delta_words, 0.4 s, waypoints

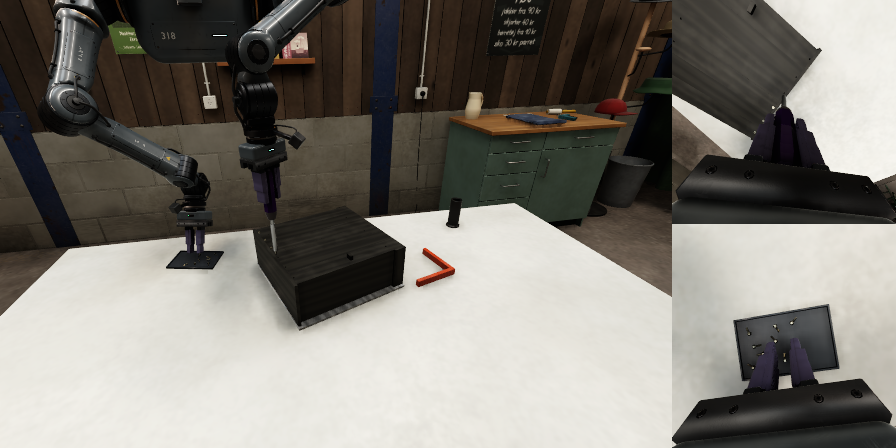R -460 545 888, -2 91 -42, -100 0 4, 20. L -159 284 695, 0 100 0, -57 0 -82, 27. Base. Camera 581, -1 46 89, 100 2 0

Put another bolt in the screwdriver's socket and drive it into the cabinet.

R right 1 down 5 cw 1 close 8 L right 3 down 3 near 2 close 27
